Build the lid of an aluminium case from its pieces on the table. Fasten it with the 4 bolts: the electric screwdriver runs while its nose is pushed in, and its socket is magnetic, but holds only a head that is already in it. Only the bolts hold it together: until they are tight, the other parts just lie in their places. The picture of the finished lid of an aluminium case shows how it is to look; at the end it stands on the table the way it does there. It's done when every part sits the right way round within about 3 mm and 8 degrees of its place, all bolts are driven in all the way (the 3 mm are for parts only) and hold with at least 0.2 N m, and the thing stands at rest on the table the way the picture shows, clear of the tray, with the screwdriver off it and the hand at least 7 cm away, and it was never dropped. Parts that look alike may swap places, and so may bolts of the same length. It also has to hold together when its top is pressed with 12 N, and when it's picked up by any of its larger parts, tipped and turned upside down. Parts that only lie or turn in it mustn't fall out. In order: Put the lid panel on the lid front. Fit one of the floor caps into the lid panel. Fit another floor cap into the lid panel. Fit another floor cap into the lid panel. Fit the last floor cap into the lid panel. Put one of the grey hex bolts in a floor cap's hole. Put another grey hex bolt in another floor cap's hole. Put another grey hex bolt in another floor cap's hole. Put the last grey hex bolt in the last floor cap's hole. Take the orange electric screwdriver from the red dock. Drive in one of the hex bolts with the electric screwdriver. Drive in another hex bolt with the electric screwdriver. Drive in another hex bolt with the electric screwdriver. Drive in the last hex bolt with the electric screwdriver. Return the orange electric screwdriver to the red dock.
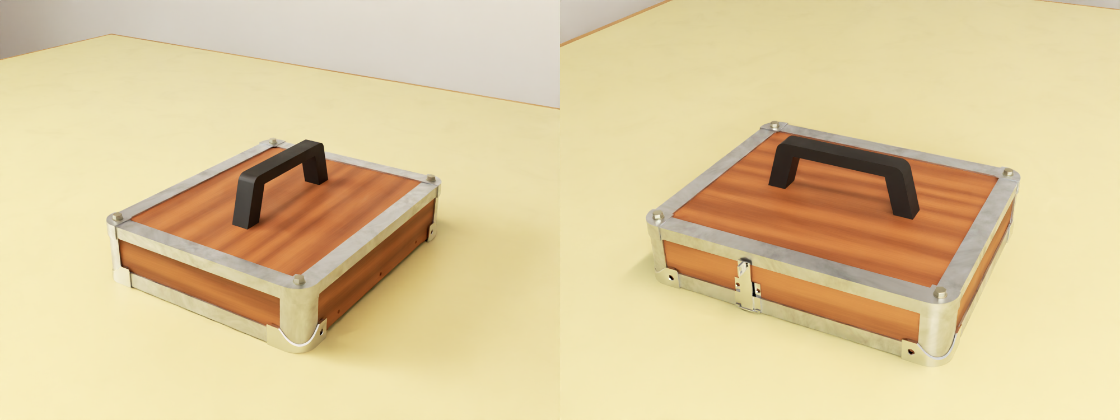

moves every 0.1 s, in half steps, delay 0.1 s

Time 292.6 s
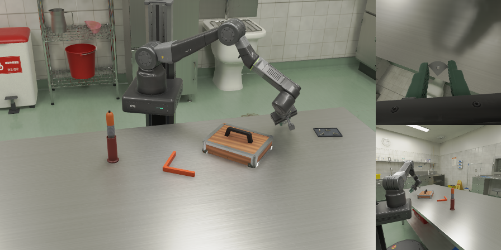C528 R612741720523573565413545480027e543633721

R499496501484476479500
R497498503484474479500
R496500501484474479500
R497500500484474479500
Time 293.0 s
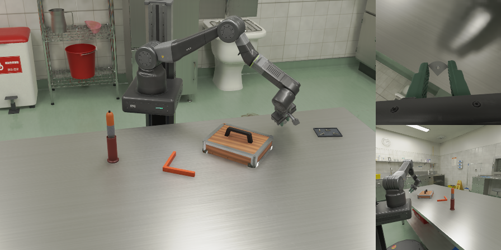C528 R612741720522577559428554456027e543630723

R499498499484476479500
R499498499484476479500
R499498499484474479500
R499498499484474479500
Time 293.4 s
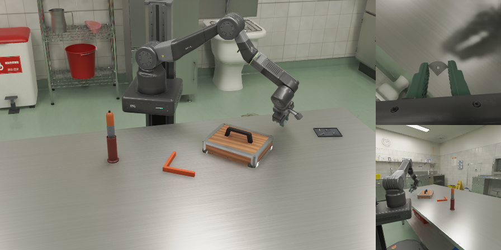C528 R612741720524580554447558438027e542628725

R499498499484476479500
R497498500484476479500
R499498501484474479500
R499498501484474479500
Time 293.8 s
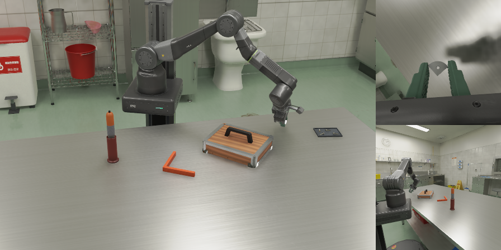C528 R612741719527583549469556423027e542625727

R499498501484476479500
R499498501484476479500
R499498501484476479500
R499498499484474479500
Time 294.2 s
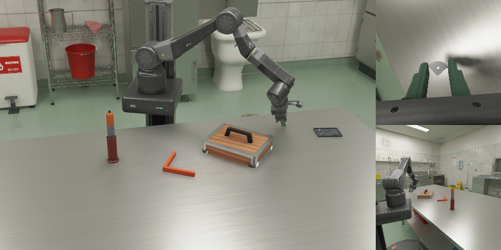C528 R612741720531584545492549413027e541622728

R499500499486474481500
R499500499486476481500
R497500500484476479500
R496498498484476479500
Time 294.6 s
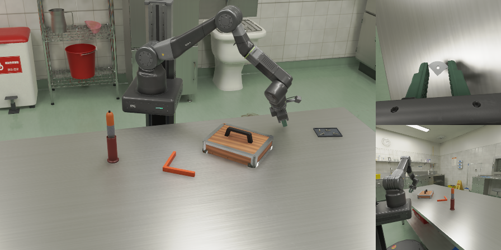C528 R612742719535584541515538409027e540621729

R499498499484476479500
R499498499484474479500
R497498500484474479500
R497498500484476479500
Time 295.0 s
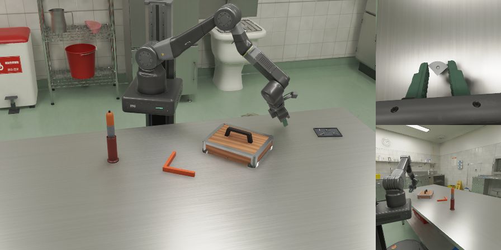C528 R612741719541583538537523410027e539619729

R497500500484476479500
R499500499484476479500
R499502499487478482500
R500506500490482485500
